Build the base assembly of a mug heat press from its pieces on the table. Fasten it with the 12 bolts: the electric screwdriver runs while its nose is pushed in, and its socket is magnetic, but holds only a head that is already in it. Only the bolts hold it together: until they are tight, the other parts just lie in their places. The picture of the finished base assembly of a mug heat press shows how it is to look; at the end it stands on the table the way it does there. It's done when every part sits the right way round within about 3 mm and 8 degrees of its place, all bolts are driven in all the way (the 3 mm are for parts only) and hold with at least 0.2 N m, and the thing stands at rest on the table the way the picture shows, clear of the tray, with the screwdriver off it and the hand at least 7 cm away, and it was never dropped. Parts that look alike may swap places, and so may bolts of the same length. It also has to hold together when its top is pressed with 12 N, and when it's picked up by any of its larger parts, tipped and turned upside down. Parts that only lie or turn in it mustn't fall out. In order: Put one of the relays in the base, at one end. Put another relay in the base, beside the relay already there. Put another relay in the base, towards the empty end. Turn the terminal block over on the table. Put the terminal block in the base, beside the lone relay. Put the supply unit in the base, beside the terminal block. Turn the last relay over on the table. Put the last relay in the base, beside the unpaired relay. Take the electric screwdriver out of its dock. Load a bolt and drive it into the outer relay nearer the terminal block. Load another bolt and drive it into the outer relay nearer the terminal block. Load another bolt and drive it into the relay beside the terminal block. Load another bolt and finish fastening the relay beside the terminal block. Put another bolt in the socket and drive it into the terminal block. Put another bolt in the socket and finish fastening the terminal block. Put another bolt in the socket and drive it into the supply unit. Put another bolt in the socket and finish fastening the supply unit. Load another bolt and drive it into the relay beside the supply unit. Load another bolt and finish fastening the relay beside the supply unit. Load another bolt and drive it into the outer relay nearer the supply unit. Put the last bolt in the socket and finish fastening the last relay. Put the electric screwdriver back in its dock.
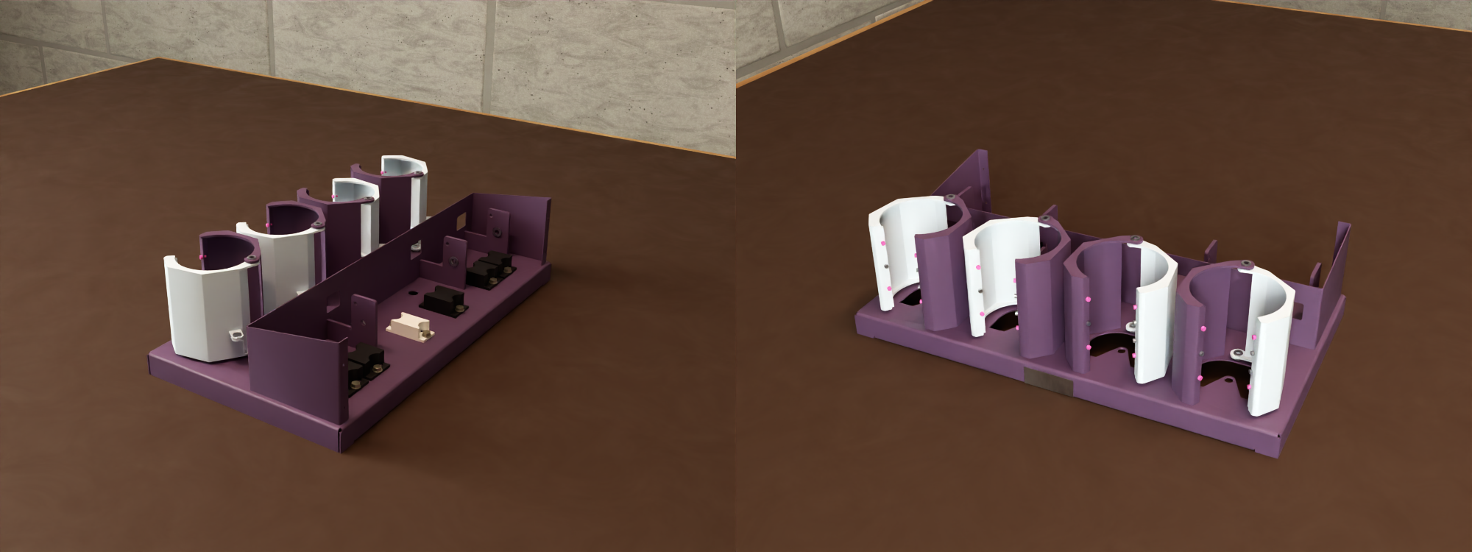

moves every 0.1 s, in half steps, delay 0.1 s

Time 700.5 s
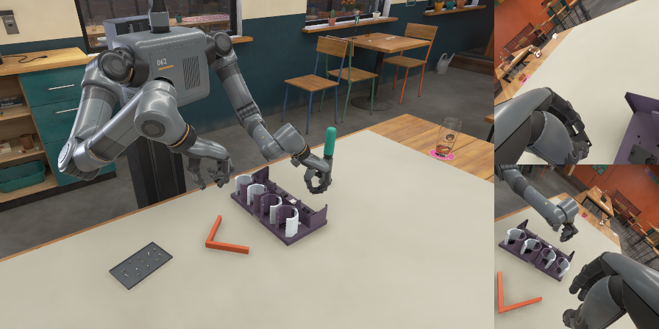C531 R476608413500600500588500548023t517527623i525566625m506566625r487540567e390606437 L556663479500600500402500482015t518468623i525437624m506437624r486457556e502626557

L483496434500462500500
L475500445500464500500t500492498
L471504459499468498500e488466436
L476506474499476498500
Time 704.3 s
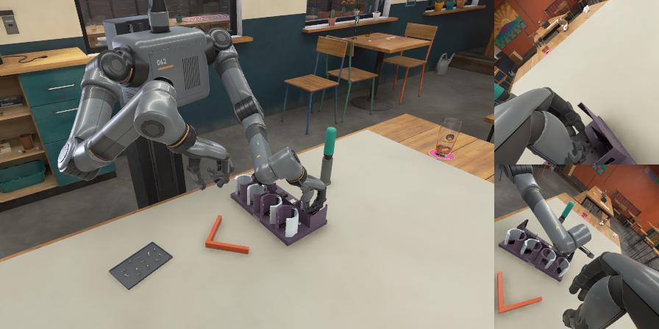C531 R476608413500600500588500548023t517527623i525566625m506566625r487540567e390606437 L549669463500600500414500449014t517468623i525437625m506437624r486457556e500615536

L500516500
L500508500
L502504499
L501504497
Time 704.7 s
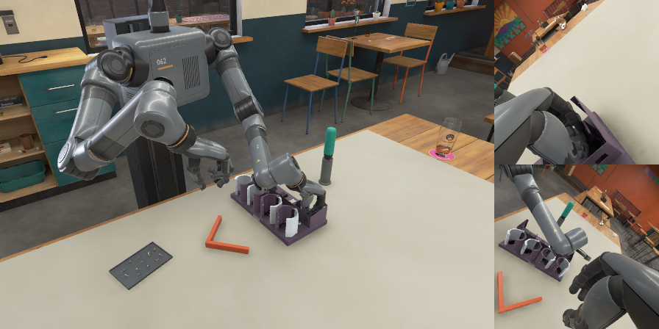C531 R476608413500600500588500548023t517527623i525566625m506566625r487540567e390606437 L549673463500600500414500449014t517468623i525437625m506437624r486457556e499615536

L500502500
L501504502
L499504503
L498504501
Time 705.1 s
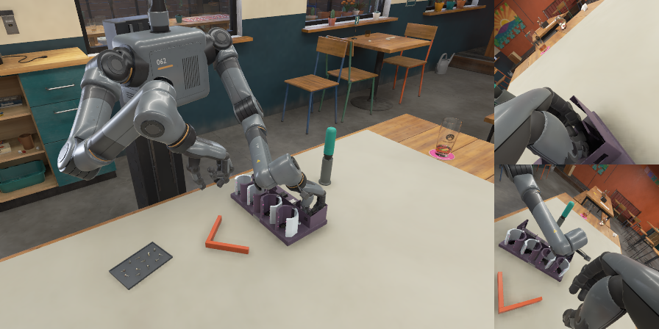C531 R476608413500600500588500548023t517527623i525566625m506566625r487540567e390606437 L549673463500600500414500449014t517468623i525438625m506437624r486457556e499614535

hold
L499504498
hold
L500504500
hold
hold
Lt502491497
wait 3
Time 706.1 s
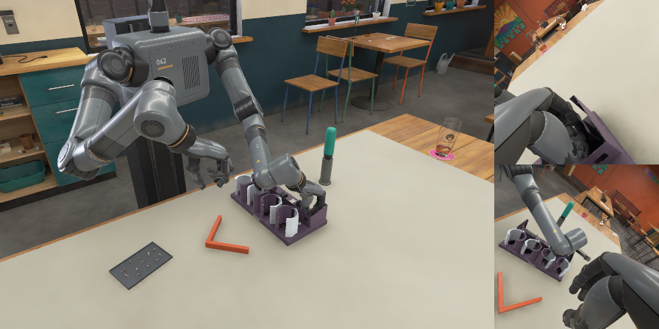C531 R476608413500600500588500548023t517527623i525566625m506566625r487540567e390606437 L549673463501600500414500449014t517468623i525438625m506437624r486457556e499615535

hold
Lt501495499i500502499m500502499
Lt500500501i500501500m500501500
Lt500501500i500499500m500499500
Lt500502500i500498500m500498500
Lt500501500i500499500m500499500
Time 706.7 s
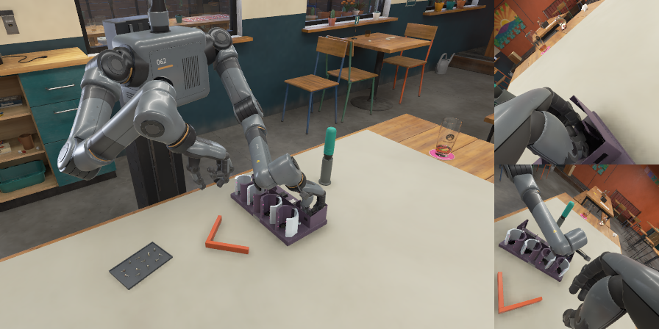C531 R476608413500600500588500548023t517527623i525566625m506566625r487540567e390606437 L549673463501600500414500449016t517469623i525436625m506436624r486457556e499615535

Lt500502500i500499500m500499500
L501504502t500503500i500498500m500499500
Li500497500
Lt501504500i500496500m500498500
hold
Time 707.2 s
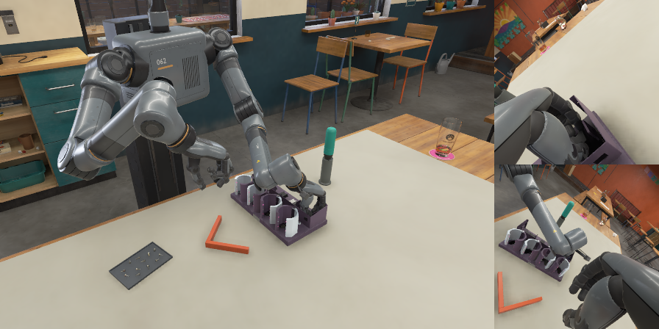C531 R476608413500600500588500548023t517527623i525566625m506566625r487540567e390606437 L549673463501600500414500450019t517470623i525435624m506435624r486457556e499615536

L503502501t501504500i500497501
hold
hold
L500500500t499499500
L500494500t499498500
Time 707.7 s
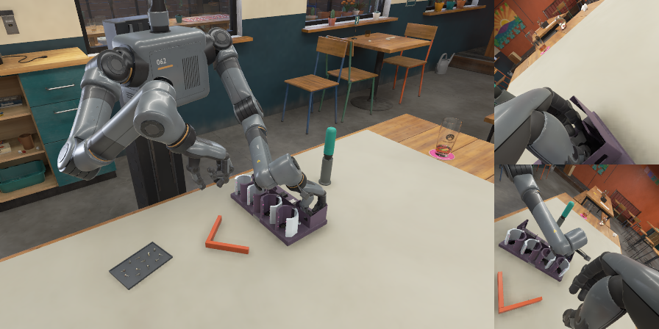C531 R476608413500600500588500548023t517527623i525566625m506566625r487540567e390606437 L549673463501600500414500450024t518474623i525434625m506433624r486457556e499615536

L501486502
L501478502r500501503
L501470502t500500501r500502506
L500466500t500501501i500501499r500502508
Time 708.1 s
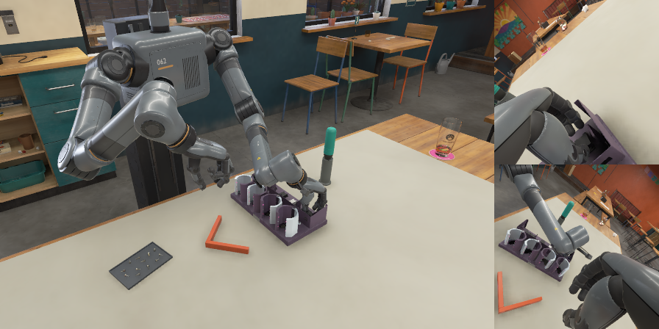C531 R476608413500600500588500548023t517527623i525566625m506566625r487540567e390606437 L549670463500600500414500450023t517472623i525432625m506433624r487458557e500615536

L500468500
L500474500r500500505
L500482500m500499500r500500503
L500490500
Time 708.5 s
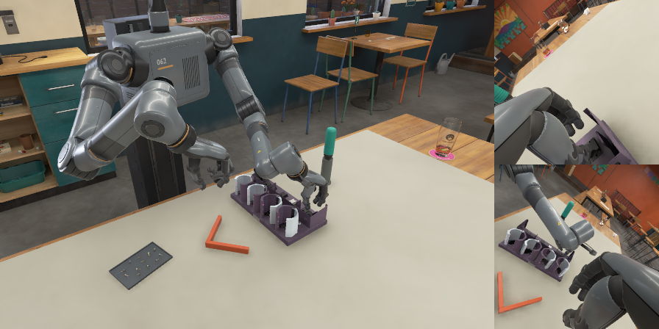C531 R476608413500600500588500548023t517527623i525566625m506566625r487540567e390606437 L550663463500600500414500449024t517473624i525433624m506433624r487460565e501615537

hold
hold
L500500500
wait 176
L500496500500502500500t500504500i500496500m500497500
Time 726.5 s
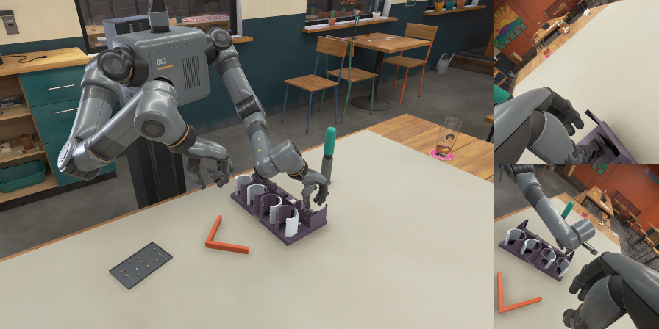C531 R476608413500600500588500548023t517527623i525566625m506566625r487540567e390606437 L550663463500600500414500449024t517473624i525433624m506432624r487460566e501615537

L500488500500508500500t500510500i501490500m500491500
L501474502500516500500t500515500i501486500m500486500
L503454501501530502500t500517500i502483500m500483500
L505434502501542502500t500513500
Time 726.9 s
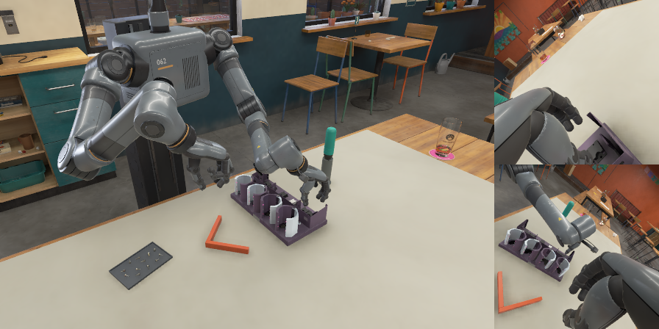C531 R476609413500600500588500548023t517527623i525566625m506566625r487540567e390606437 L550659463500600500409500458046t517484624i526422624m506422625r487460566e502615539

L508418504501550502500m500493500e540502541
L511406502501558504500
L516402503503562503500
L523404505503562501500
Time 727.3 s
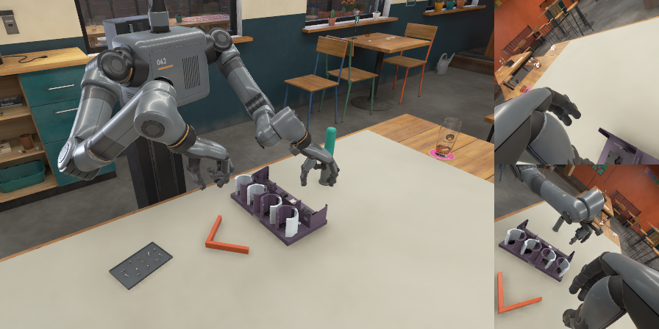C531 R476608413500600500588500548023t517527623i525566625m506566625r487540567e390606437 L552640464498600501400499496066t517495624i527412624m506412624r487460566e510616547

L533408510503562501500
L541412515503562503500e552466535
L548418521503562503500
L552424528503562501500
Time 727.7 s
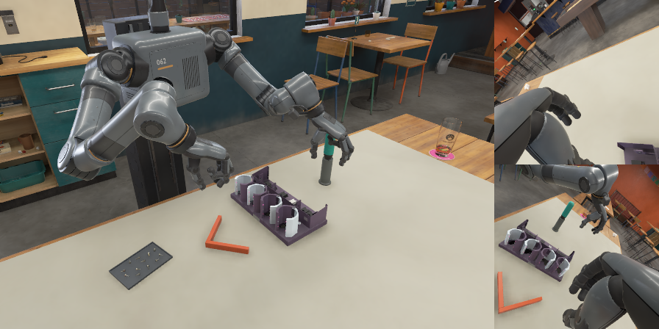C531 R476608413500600500588500548023t517527623i525566625m506566625r487540567e390606437 L561618467499600505412497548066t517495624i527412624m506412624r487460566e523608556

L554430538503562501500
L551434548502562499500
L542438560502562499500
L534444568504560499500
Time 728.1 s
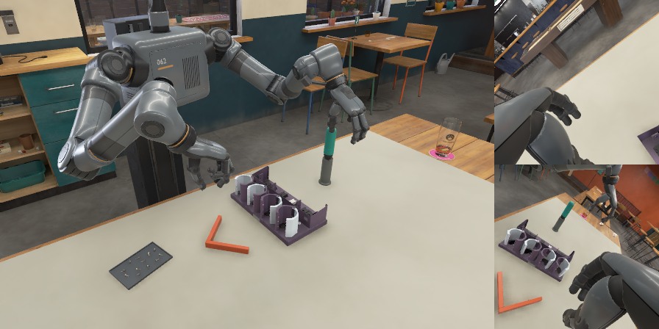C531 R476608413500600500588500548023t517527623i525566625m506566625r487540567e390606437 L570605475501600507439496579066t517495624i527412624m506412624r487460566e529603563

L525450578504560499500
L517456585504562499500
L508464588504562499500
L500474591504562501500
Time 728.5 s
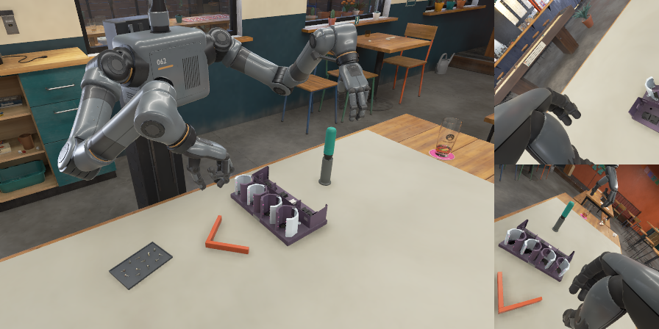C531 R476608413500600500588500548023t517527623i525566625m506566625r487540567e390606437 L576595492507600507481494598066t517495624i527412624m506412624r487460566e534598574

L496490591504562501500e507484561
L492510586504562499500e506474583
L490536574504562499500e499480577
L491558560502560499500e491488560
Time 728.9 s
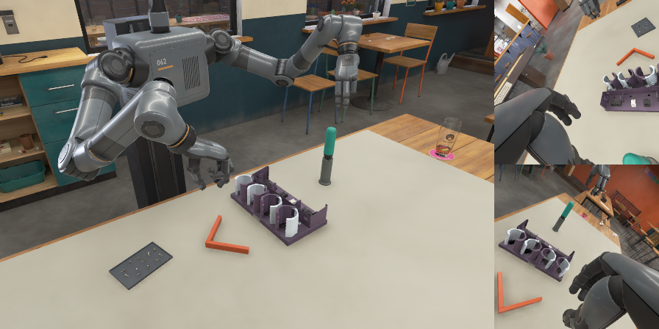C531 R476608413500600500588500548023t517527623i525566625m506566625r487540567e390606437 L574594511512599505527492596066t517495624i527412624m506412624r487460566e536594588

L493578541502558499500e489498542
L494592525504554499500
L498596513502542499500
L499590504502530499500
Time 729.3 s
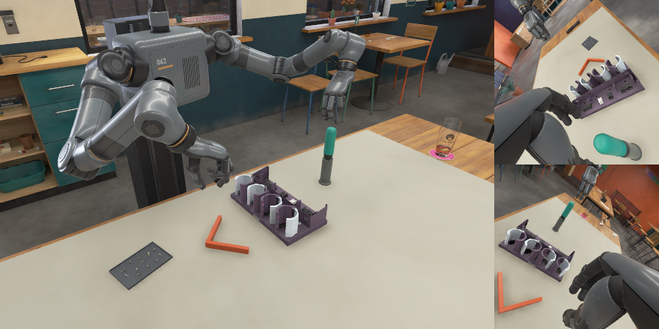C531 R476608413500600500588500548023t517527623i525566625m506566625r487540567e390606437 L573611518515599500564490576066t517495624i527412624m506412624r487460566e534594598

L499582503502518499500
L499570503500508500500
L499558503
L499544503
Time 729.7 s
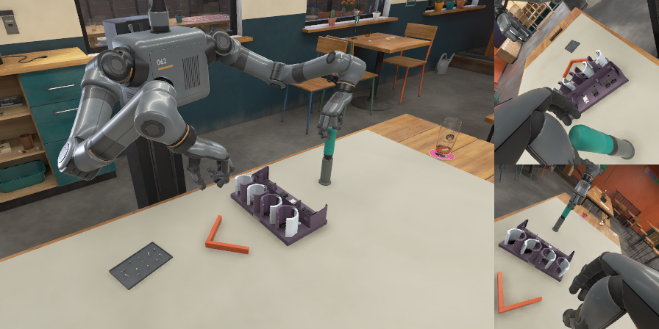C531 R476608413500600500588500548023t517527623i525566625m506566625r487540567e390606437 L573628519515599499572490568066t517495624i527412624m506412624r487460566e531599598

L498530501
L500518500
L500508500
hold
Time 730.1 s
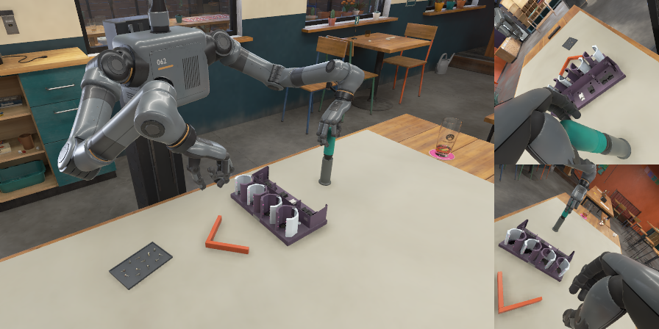C531 R476608413500600500588500548023t517527623i525566625m506566625r487540567e390606437 L573634519515599499572490568066t517495624i527412624m506412624r487460566e530601598

hold
hold
hold
hold
L500500500
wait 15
L500502500
L500508500
L500516500
L501524502
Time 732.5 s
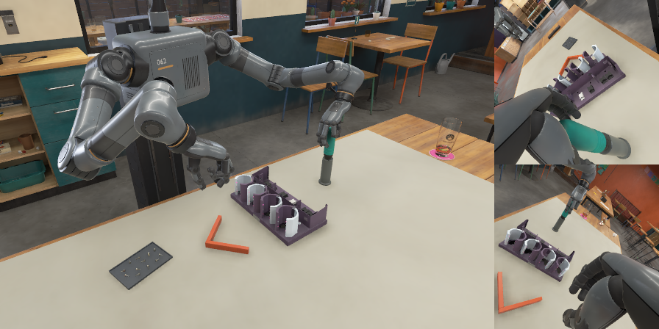C531 R476608413500600500588500548023t517527623i525566625m506566625r487540567e390606437 L573635519515599499572490569066t517495624i527412624m506412624r487460566e529602598

L501526502
L500524500
L500520500
L498514501
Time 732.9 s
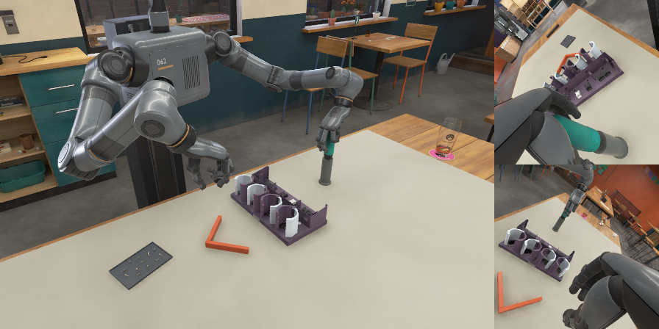C531 R476608413500600500588500548023t517527623i525566625m506566625r487540567e390606437 L573640519515599499572490568066t517495624i527412624m506412624r487460566e528603598

L498508501
hold
hold
L500500500
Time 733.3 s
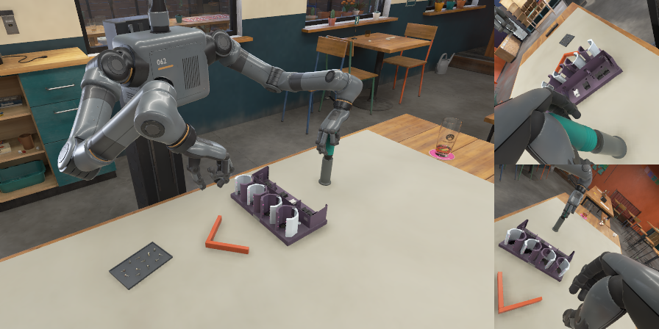C531 R476608413500600500588500548023t517527623i525566625m506566625r487540567e390606437 L573642519515599499572490568066t517495624i527412624m506412624r487460566e528604598

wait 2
L500502500
L500504500
L500506500
L500506500
L500506500
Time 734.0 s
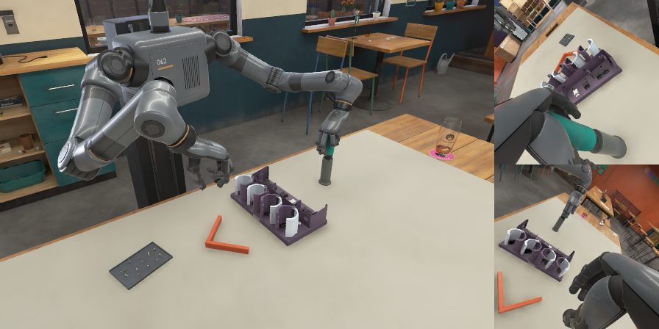C531 R476608413500600500588500548023t517527623i525566625m506566625r487540567e390606437 L573643519515599499572490568066t517495624i527412624m506412624r487460566e528604598

L500506500
L500506500
L500506500
L500508500
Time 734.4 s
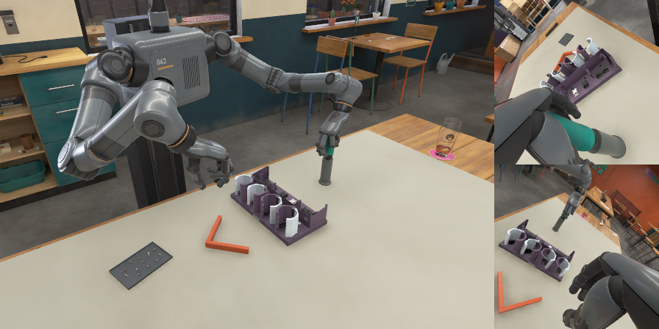C531 R476608413500600500588500548023t517527623i525566625m506566625r487540567e390606437 L573644519515599499572490568066t517495624i527412624m506412624r487460566e528604598

L501510502
L500500500t500499500
hold
hold
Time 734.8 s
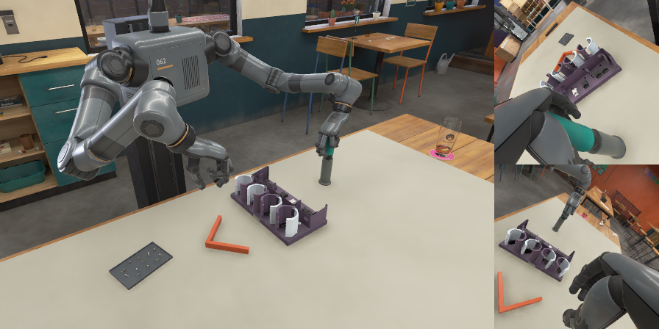C531 R476608413500600500588500548023t517527623i525566625m506566625r487540567e390606437 L573644519515599499572490569066t517495624i527412624m506412624r487460566e527605598

hold
L501500502
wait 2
Lt500495500i499506500m500505500
hold
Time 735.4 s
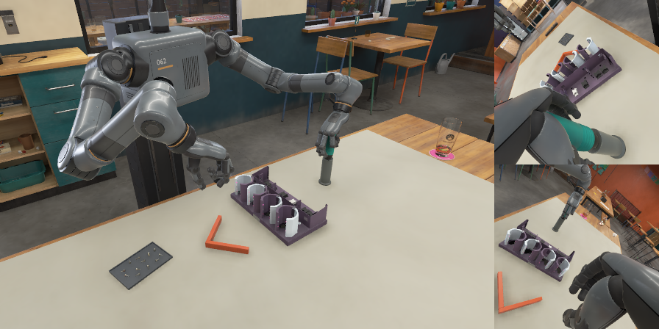C531 R476608413500600500588500548023t517527623i525566625m506566625r487540567e390606437 L573644519515599499572490568065t517494624i527412624m506412624r487460566e528605598

Lt500499500i499506500m500505500
Lt500502500i500504500m500505500
Lt500497500i500501500m500501500
Lt501487499i500504500m500504499r500500498
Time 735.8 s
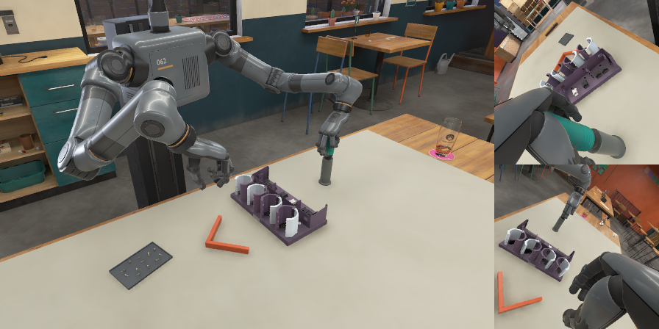C531 R476608413500600500588500548023t517527623i525566625m506566625r487540567e390606437 L573644519515599499572490568057t517492624i527419624m506418625r487460566e528605598

Lt501477497i499509499m500508498r500500497
Lt502475496i499511499m500510498
Lt501488498i500506499m500505499r500500497
Lt499506501i500498501m500499501r500500503
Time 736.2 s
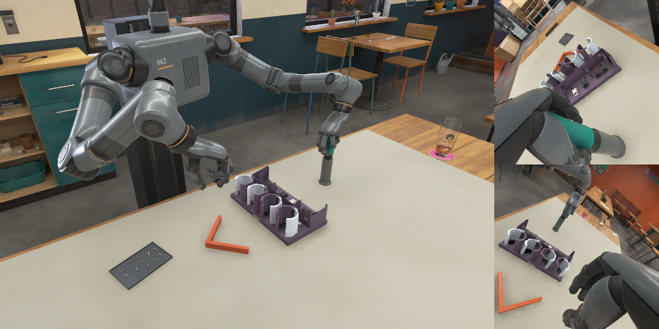C531 R476608413500600500588500548023t517527623i525566625m506566625r487540567e390606437 L573644519515599499572490569032t518476622i526428624m506427623r487460564e528604598

Lm500501502
Lt500496500i500502500m500501501r500500503
Lt501484497i499508499m500507499r500500498
Lt502476494i499511498m500509497
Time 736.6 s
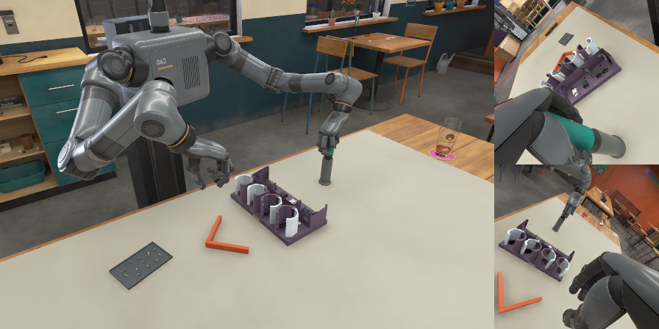C531 R476608413500600500588500548023t517527623i525566625m506566625r487540567e390606437 L573644519515599499572490568037t517480623i526426624m506427624r487460566e528604598

L500500500t502481495m500507498r500500497
Lt502479495i499511498m500507498r500500497
Lt502480495r500500497
Lr500500497
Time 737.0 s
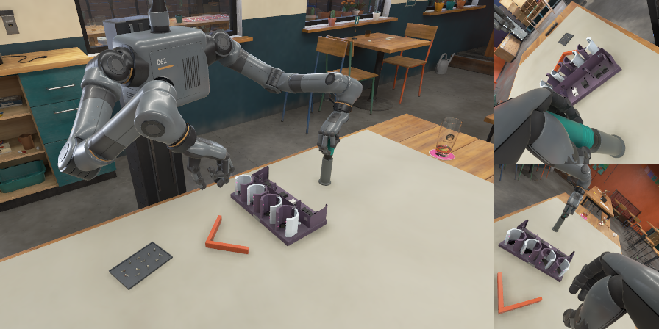C531 R476608413500600500588500548023t517527623i525566625m506566625r487540567e390606437 L573644519515599499572490568029t517475623i526429624m506431623r487460563e528604598

Lr500500497
L500498500t502483496i499508498m500504499
Lt501490498i500505499m500501500r500499497
Lt501493499i500503500m500499500
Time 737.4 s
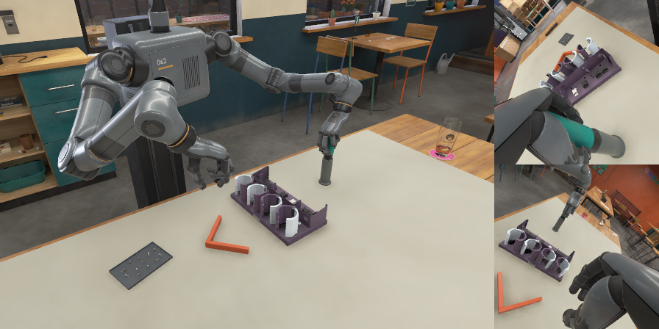C531 R476608413500600500588500548023t517527623i525566625m506566625r487540567e390606437 L573644519515599499572490568029t517476623i526429624m506431623r487460560e528604598

Lt501487497i499507499m500502499
Lt501482495i499509498m500505498r500499499
Lt502475493i499513497m500509497
Lt503474492i499514497m500509497r500499499
Lt503472491i499515496m500510497r500499499
Lm500510497
hold
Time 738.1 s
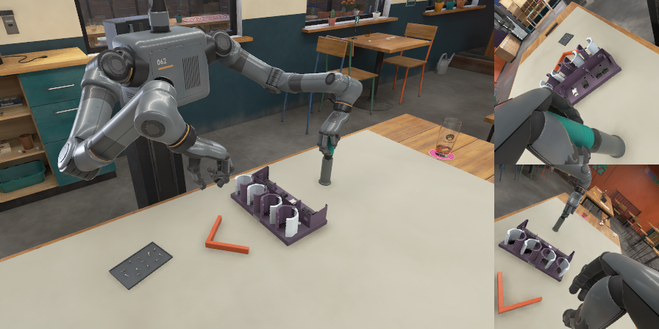C531 R476608413500600500588500548023t517527623i525566625m506566625r487540567e390606437 L573644519515599499572490568028t517475623i526429624m506432623r486457557e528604598

hold
hold
hold
hold
hold
hold
Li499515496
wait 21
Lt504472491
hold
hold
L499498498
L499494498
L499486498m500509497
L498476501
L498464501
L498454501
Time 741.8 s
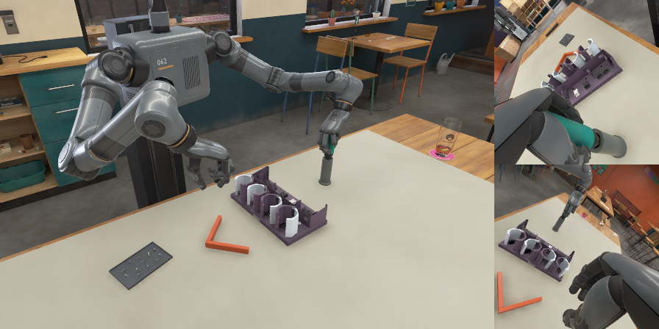C531 R476609413500600500588500548023t517527623i525566625m506566625r487540567e390606437 L573642519515599499572490568028t517475623i526429624m506432624r486457556e528604598

L500442500
L500434500
L498430501
L498430501
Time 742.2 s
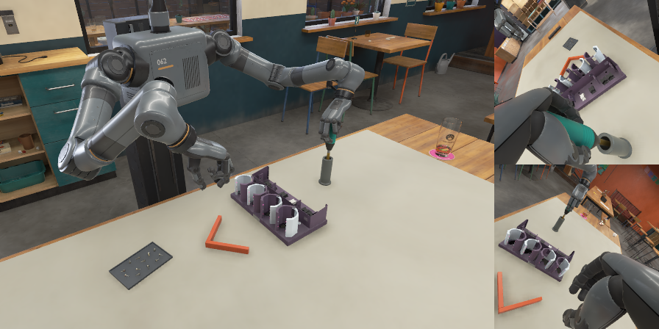C531 R476608413500600500588500548023t517527623i525566625m506566625r487540567e390606437 L573630519515599499572490568028t517475623i526429624m506432624r486457556e530600598

L500434500
L500446500
L500460500
L500472500t503472491e508480504
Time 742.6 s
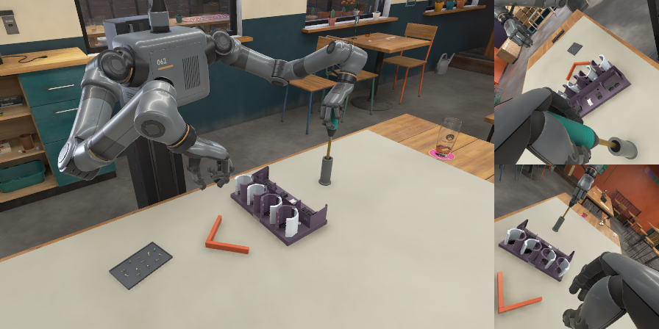C531 R476608413500600500588500548023t517527623i525566625m506566625r487540567e390606437 L573617519515599499572490568028t517475623i526429624m506432624r486457556e533596597

L498486501
L498494501
hold
hold
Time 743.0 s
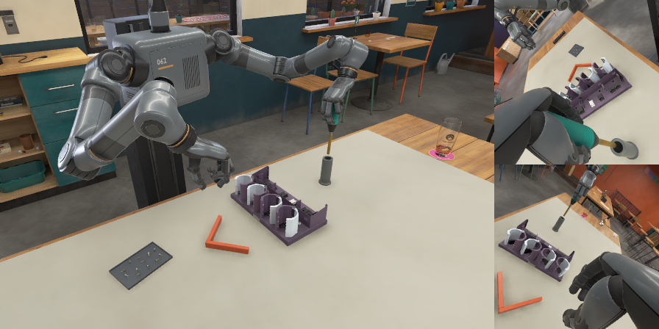C531 R476609413500600500588500548023t517527623i525566625m506566625r487540567e390606437 L573614519515599499572490569028t517475623i526429624m506432624r486457556e534593598

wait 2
Rt499495501i500507502m500496497
Rt499483502i502520503m500484484
Rt500470501i503531501m500480469
Rt500467498i503530497m500482461
Rt501476496i502519496m500493470
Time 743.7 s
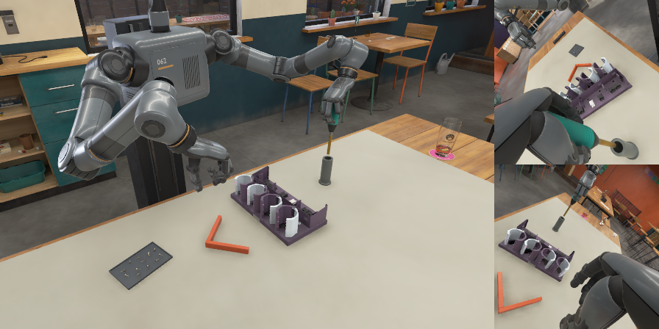C531 R476608413500600500588500548040t516511626i527586628m506551608r487540567e390606437 L573614519515599499572490569028t517475623i526429624m506432624r486457556e534593598

Rm500500483
Rm500500492
Rm500500496
hold
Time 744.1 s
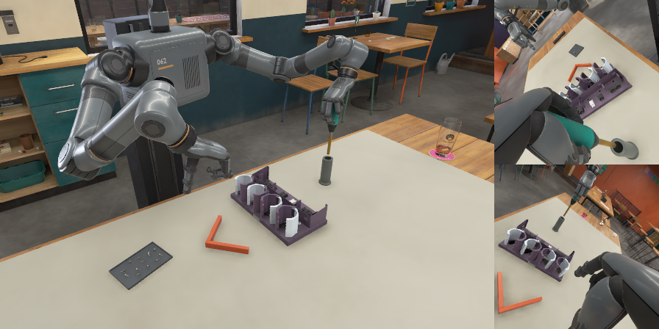C531 R476608413500600500588500548069t517488622i529603625m506544577r487540567e390606437 L573614519515599499572490569028t517475623i526429624m506432624r486457556e534593598

Ri500502499
hold
hold
hold
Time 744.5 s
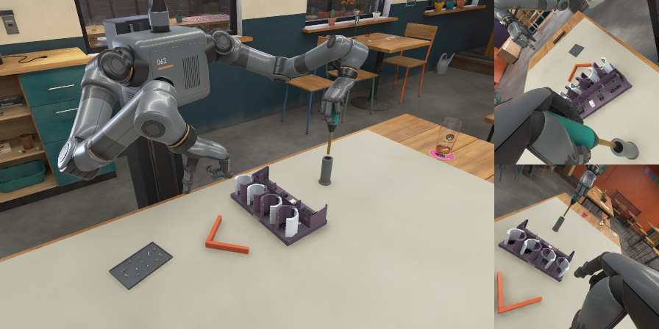C531 R476608413500600500588500548068t517488622i529601625m506544575r487540567e390606437 L573614519515599499572490569028t517475623i526429624m506432624r486457556e534593598

hold
hold
hold
hold
hold
hold
hold
hold
hold
hold
Li499516496
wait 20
Lm500509498
hold
hold
Lm500509497
hold
hold
hold
hold
hold
hold
hold
hold
hold
hold
hold
hold
hold
hold
Rt500507502i500501500
R491502499500498500500t500514502i500495500 L495488498500502500500e504490501
R480508496501494502500t500517499i499490500e480492496 L487478492500506500500e509482501
R461520497503488503500t500513495i499489499e460486495 L472466480500512500500e512472498
R443532494503484503500t500511489i499490494e446482498 L455458469500518500500
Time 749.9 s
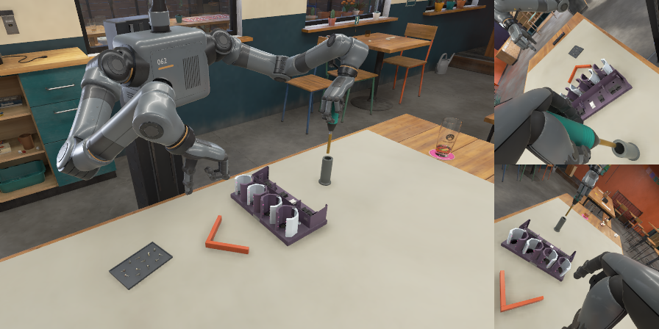C531 R474609413500600500587500549053t517500624i528596625m506544575r487540567e388605437 L572612518515599498574490567028t517475623i526429625m506432624r486457556e535592598

R429546491506478504500t500511486i499488487e437480503 L439452458500522500500e517466483
R422558489506474506500t500511489i500489485e438480505 L427452449500526500500
R420568490505474509500t500510494i500490490e443478507 L421456445500528500500t502473491e514480461
R423572491505474509500t500510498i499490496 L416462442500528500500e516472461
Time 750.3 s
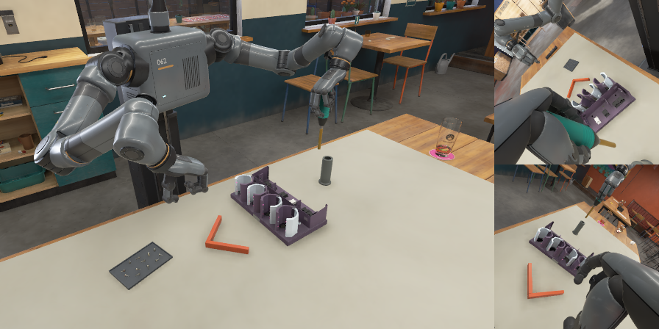C531 R460619411496600503578501563030t518515610i527579613m506544575r487540567e376601437 L560603509515599496583490554028t517475623i526429625m506432624r486457556e538585594

R423576491505472509500t500512499i499490499e458480506 L416466440500528500500e516472454
R425578492505472509500i499488500 L415470439498528501500t503473491
R427578492503474509500i500495500e475488507 L414470437498528501500e507484436
R432582494503472508500t500503500i500495500e477482502 L415472439500528500500e507470436
